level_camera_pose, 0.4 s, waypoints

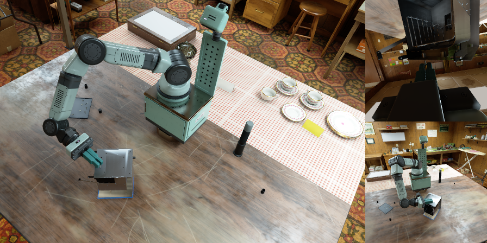R -222 985 636, 80 24 -55, 57 1 82, 6. Camera 1198, 8 75 66, 99 -10 0
R444746409580524445557501582006

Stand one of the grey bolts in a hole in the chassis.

R444748409580525445557500582000
